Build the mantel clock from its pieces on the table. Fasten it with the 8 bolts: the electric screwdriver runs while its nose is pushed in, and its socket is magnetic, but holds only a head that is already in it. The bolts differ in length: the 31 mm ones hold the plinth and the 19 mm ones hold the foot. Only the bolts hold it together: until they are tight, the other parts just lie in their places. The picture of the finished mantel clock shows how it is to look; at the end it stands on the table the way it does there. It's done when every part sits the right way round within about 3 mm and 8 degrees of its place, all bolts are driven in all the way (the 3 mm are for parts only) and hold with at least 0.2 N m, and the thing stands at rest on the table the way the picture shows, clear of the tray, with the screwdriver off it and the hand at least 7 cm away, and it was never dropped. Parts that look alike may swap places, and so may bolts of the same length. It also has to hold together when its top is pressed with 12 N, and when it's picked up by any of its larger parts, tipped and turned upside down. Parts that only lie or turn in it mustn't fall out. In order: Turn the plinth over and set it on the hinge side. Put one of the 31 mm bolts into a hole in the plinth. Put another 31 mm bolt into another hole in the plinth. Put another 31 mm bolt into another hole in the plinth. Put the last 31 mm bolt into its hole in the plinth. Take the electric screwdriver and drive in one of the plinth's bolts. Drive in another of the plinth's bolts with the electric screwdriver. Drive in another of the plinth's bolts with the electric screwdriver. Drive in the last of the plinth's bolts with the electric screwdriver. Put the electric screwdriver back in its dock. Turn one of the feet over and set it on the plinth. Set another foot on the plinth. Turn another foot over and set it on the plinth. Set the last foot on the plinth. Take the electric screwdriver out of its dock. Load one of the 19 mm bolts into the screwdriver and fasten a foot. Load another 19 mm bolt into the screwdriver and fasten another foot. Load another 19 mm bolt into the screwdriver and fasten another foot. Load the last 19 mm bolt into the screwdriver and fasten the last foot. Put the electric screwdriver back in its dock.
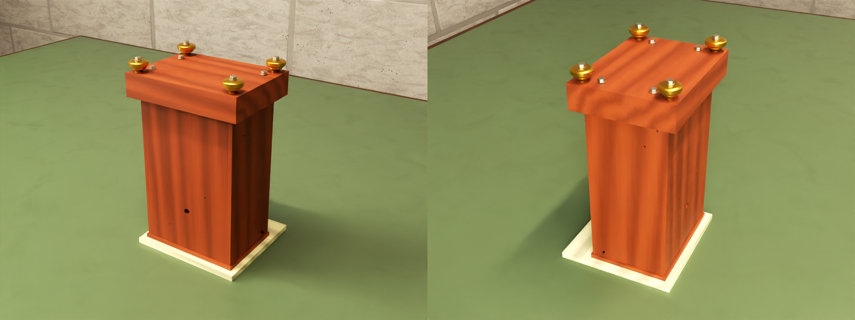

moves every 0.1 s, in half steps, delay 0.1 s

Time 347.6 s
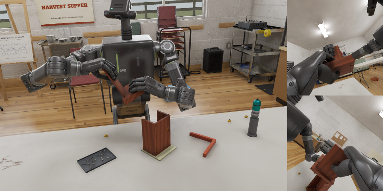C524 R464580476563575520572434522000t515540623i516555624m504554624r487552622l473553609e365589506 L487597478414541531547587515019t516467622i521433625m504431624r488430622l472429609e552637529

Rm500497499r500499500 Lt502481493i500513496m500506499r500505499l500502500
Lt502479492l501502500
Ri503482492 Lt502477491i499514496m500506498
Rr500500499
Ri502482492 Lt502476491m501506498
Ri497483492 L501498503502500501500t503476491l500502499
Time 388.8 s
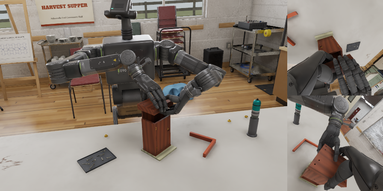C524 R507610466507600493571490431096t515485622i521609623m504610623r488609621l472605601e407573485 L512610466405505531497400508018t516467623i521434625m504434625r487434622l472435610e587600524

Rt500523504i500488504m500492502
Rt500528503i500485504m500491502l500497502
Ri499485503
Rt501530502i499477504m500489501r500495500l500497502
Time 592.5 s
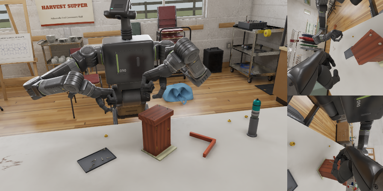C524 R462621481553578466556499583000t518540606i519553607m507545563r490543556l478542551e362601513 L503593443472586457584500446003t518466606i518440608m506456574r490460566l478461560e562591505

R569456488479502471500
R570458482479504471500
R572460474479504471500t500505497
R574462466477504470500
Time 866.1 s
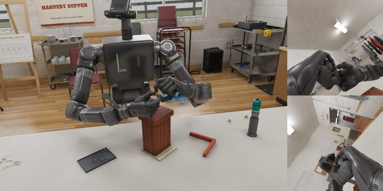C524 R511592454580457542547501412005t517533606i518562607m506545563r490543556l478542551e408635509 L508593452414537464533593516005t518468606i518438607m506456565r490460558l479460553e569635537

hold
Rt500505498
Lt500495498i500505498r500499499l500499499
Rt501505498 Lm500500499
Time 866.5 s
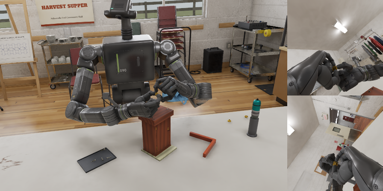C524 R511592454580457542547501412005t517533606i518562607m506545563r490543556l478542551e408635509 L509593452414537464533593516006t518468606i518439607m506455564r490458558l479459552e570635537

Lr500499499
Li501505498
hold
hold
Lr499500499
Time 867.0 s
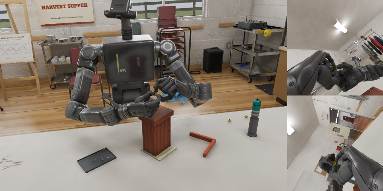C524 R511592454580457542547501412005t517533606i518562607m506545563r490543556l478542551e408635509 L508593452414537464533593516005t518467606i518439607m506455563r490457556l478458551e570635537

Rt500503499i501496498
Rt500501500i500499500
Rt500499500i500501500
Rt500498500i500502500
Rt500497500i500502500
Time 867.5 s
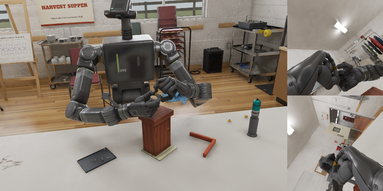C524 R511592454580457542547501412006t517532606i518563607m506545563r490543556l478542551e408635509 L509593452414537464533593516005t518467606i518439607m506455563r489457556l478458551e570635537

hold
Rt500496500i499504500
Rt500495501i499504500m500499505r500499502l501498504
Rt500496500m500499506r500498506l500499503
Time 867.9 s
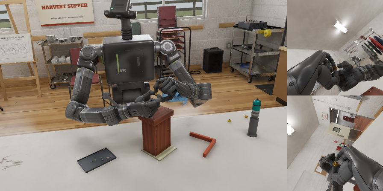C524 R512592454580457542547501412012t517529606i518566607m506545563r490543556l478542551e409635509 L508593452414537464533593516005t517468606i518439607m506455563r489457556l478458551e569635537

Rm500500506r500499504l501498506
Ri500501500m500500506
Rm500499505r500500502l500500503 Lt501495498
Rm500499504l500500502
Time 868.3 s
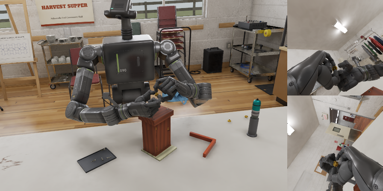C524 R512592454580457542547501412016t517526606i517568607m506544571r490541561l479539557e408635509 L508593452414537464533593516005t517468606i518439607m506455563r489457556l478458551e569635537

Rr500500502l500500502
Rr500500502
Rr500500502
Rr500500502
hold
Rr500499501
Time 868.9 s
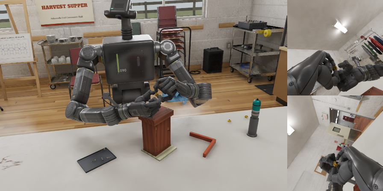C524 R512592454580457542547501412015t517526606i517569607m506543574r490540566l478539559e408635509 L508593452414537464533593516005t518468606i518439607m506455563r489457556l478458551e569635537

Rr500499501
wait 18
Lt500494497
hold
hold
hold
hold
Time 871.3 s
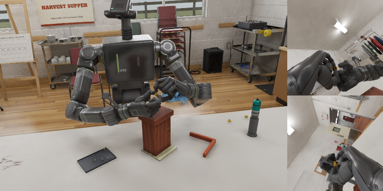C524 R512592454580457542547501412015t517526606i517569607m506543574r490540566l478539559e408635509 L508593452414537464533593516005t518468606i518439607m506455563r489457556l478458551e569635537

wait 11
R497498501 L501496503
R492500498 L504494505i501504499
R481506493 L513492509501500498500e520490506
R464516486496498503500 L526488515504500493500
R445522481488494510500 L534488522508500484500i500504498
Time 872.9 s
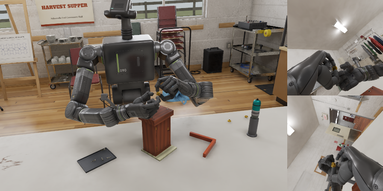C524 R509593453580458542547501412015t517526606i517569607m506543574r490540566l478539559e408635509 L511592453415538464534592517005t517467606i519439608m506455563r489457556l478458551e571634538

R425524480475486523500 L530498524513500475500
R416520484463478533500e442440464 L521506524515502470500
R419516492459474535500 L514510521516502468500
R425512498459474537500 L512510520517502466500
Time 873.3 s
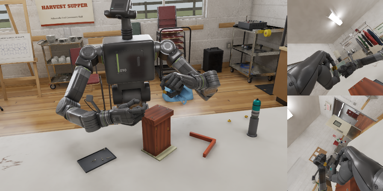C524 R494599449580482558557493418015t517526606i517569607m506543574r490540566l478539559e399629506 L517594458423556469551582525005t517467606i518439608m506455563r489457556l478458551e582627540

R431508503458474539500 L512512520519500467500
R436504507458474539500 L511512519519500467500
R438506511458474539500 L509514518516502468500
R438506511458474539500 L506514514516502468500
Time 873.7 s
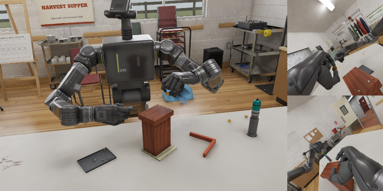C524 R477604451564529571576489436015t517526606i517569607m506543574r490540566l478539559e390612498 L520598463442579480571561536005t517467606i518439608m506455563r489457556l478458551e592614540

R435506512458474539500 L504516513517500466500
R433506513459474537500e474442489 L504516513517500466500
R430508514462476535500 L505516516518500469500
R435510514467480530500 L505518516518500469500
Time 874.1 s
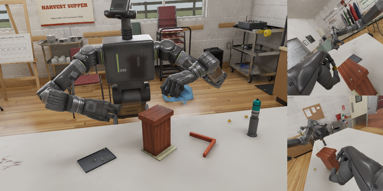C524 R462607453538564567589495454015t517526606i517569607m506543574r490540566l478539559e384600496 L523603466463592492583537542005t517467606i518439608m506455563r489457556l478458551e594606536

R448510509475486523500 L503522515516502468500
R461506505484490514500 L503526513516502468500
R479502502492494507500 L503532513517502466500
R489502503 L502536510515500472500
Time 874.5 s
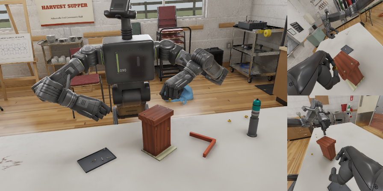C524 R453610454525576560592500461015t517526606i517569607m506543574r490540566l478539559e381597497 L524608468483598503588514545005t517467606i518439608m506455563r489457556l478458551e593602532

R496500503 L501538507509500482500
L500532504505500491500t501495497
L499520502
L499508502
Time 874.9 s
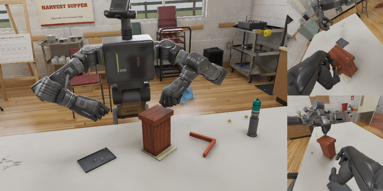C524 R452610454524576560592501461015t517526606i517569607m506543574r490540566l478539559e380597497 L525616469495599509589501545005t517467606i518439608m506455563r489457556l478458551e591601530

hold
hold
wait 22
L499500502501500498500
L499500502503500499500
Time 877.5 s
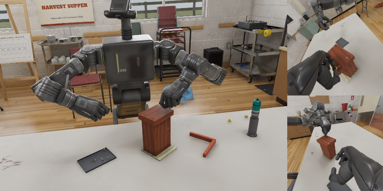C524 R452610454524576560592501461015t517526606i517569607m506543574r490540566l478539559e380597497 L525617469495599509589501545005t518467606i518439608m506455563r489457556l478458551e591602530

L502502501505500498500
L502504501510500498500
L501504503510500498500
L501504503507500499500
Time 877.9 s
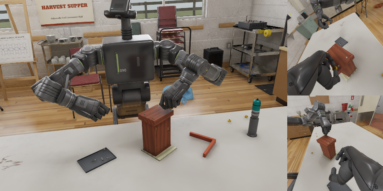C524 R452610454524576560592501461015t517526606i517569607m506543574r490540566l478539559e380597497 L525618469496599513589498545005t518467606i518439608m506455563r489457556l478458551e590602529

L499504502504500500500
L499504502
Lt500495498
hold
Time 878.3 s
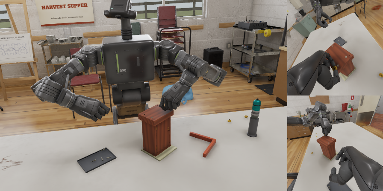C524 R452610454524576560592501461015t517526606i517569607m506543574r490540566l478539559e380597497 L525619470496598517589496545005t518467606i518439608m506455563r489457556l478458551e590602528

Li501505498
hold
hold
Lt500496499i500503499
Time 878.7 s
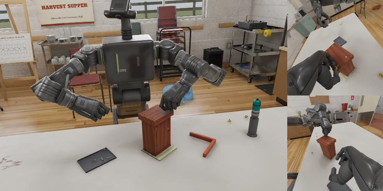C524 R452610454524576560592501461015t517526606i517569607m506543574r490540566l478539559e380597497 L525619470496598517589496545005t518467606i518439608m506455563r489457556l478458551e590602528

Lt500499500i500501500
Lt500501500i500499500
Lt500502500i500498500
Lt500503501i500498500
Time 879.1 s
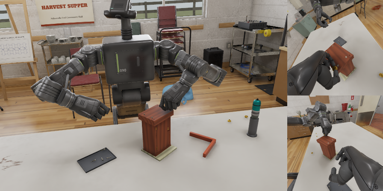C524 R452610454524576560592501461015t517526606i517569607m506543574r490540566l478539559e380597497 L525619470496598517589496545006t518468606i518438608m506455563r489457556l478458551e590602528

Lt500503501i500498500
Lt500503500i500497500
Lt500504500i499496500m500501504r500500503l501502502
Lt500503499m500500506r500501504l501503503
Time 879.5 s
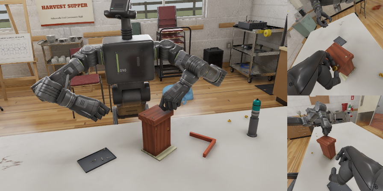C524 R452610454524576560592501461015t517526606i517569607m506543574r490540566l478539559e380597497 L525619470496598517589496545010t517471607i518436608m506455563r489457556l478458551e590602528

Lm500500506r500502507l500502505
Li500499500m500500506
Lm500501505r500499503l500500503
Lr500500502
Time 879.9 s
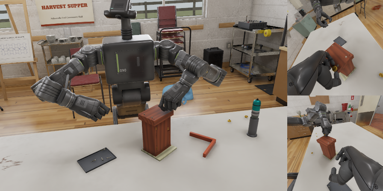C524 R452610454524576560592501461015t517526606i517569607m506543574r490540566l478539559e380597497 L525619470496598517589496545015t518474606i517432608m506456571r490459563l478461556e590602528

Lm500500502r500500502l501500502
hold
Ll501500502
Lr500501501
Ll500500501
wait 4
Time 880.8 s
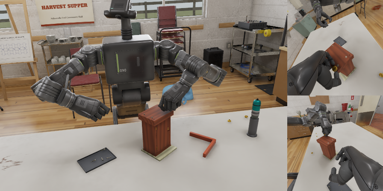C524 R452610454524576560592501461015t517526606i517569607m506543574r490540566l478539559e380597497 L525619470496598517589496545015t518474606i517432608m506456574r490460566l479461560e590602528

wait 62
L499496502
L500490500
L502480501
L503464504500502500500
L506458510498504499500e505476496
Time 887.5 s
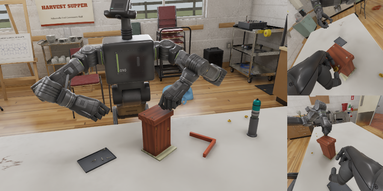C524 R452610454524576560592501461015t517526606i517569607m506543574r490540566l478539559e380597497 L525617469496598517589496545015t518474606i517432608m506456574r490460566l479461560e589601528

L516466522498508499500
L525490540497514501500
L529520562495524502500
L527544574490534502500
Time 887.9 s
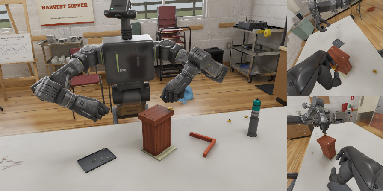C524 R452610454524576560592501461015t517526606i517569607m506543574r490540566l478539559e380597497 L529612475497599515593497537015t518474606i517432608m506456574r490460566l479461560e592598530

L516558578490540502500
L504566576490542502500
L490572571490544502500
L479576568490544502500
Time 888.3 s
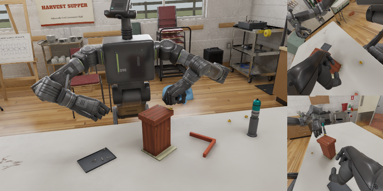C524 R452610454524576560592501461015t517526606i517569607m506543574r490540566l478539559e380597497 L532626491500600508600499508015t518474606i517432608m506456574r490460566l479461560e599604542

L473576562490538502500
L468578558493532501500
L465576552496522500500
L463574546497512501500
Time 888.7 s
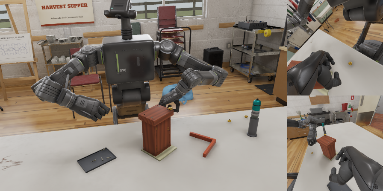C524 R452610454524576560592501461015t517526606i517569607m506543574r490540566l478539559e380597497 L525643504501600501598500481015t518474606i517432608m506456574r490460566l479461560e599611550

L469568538497506501500
L478560529e498518517
L490546520
L499532511
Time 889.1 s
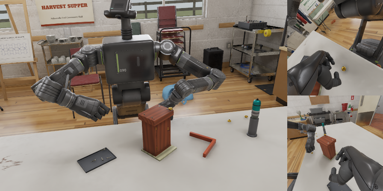C524 R452610454524576560592501461015t517526606i517569607m506543574r490540566l478539559e380597497 L519657511500600500597500477015t518474606i517432608m506456574r490460566l479461560e598617554

L504518506
L502508505
L500502504
hold
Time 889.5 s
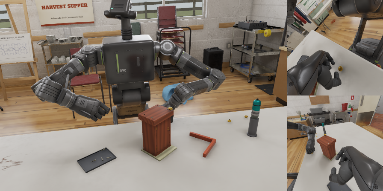C524 R452610454524576560592501461015t517526606i517569607m506543574r490540566l478539559e380597497 L520661512500600500597500478015t518474606i517432608m506456574r490460566l479461560e598618556

hold
L500498500
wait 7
L501500503
L500506504
L501512507
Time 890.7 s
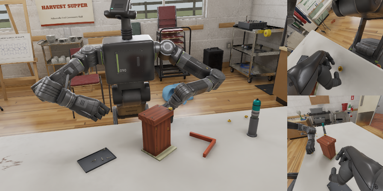C524 R452610454524576560592501461015t517526606i517569607m506543574r490540566l478539559e380597497 L520661512500600500597500477015t518474606i517432608m506456574r490460566l479461560e598618556

L502518510500498500500
L502522510
L500524509
L500518504
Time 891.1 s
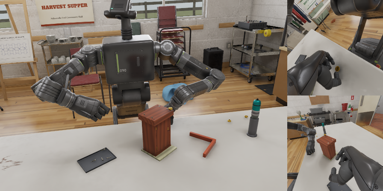C524 R452610454524576560592501461015t517526606i517569607m506543574r490540566l478539559e380597497 L520666514500600500598500478015t518474606i517432608m506456574r490460566l479461560e598619559

L500510504
hold
hold
hold
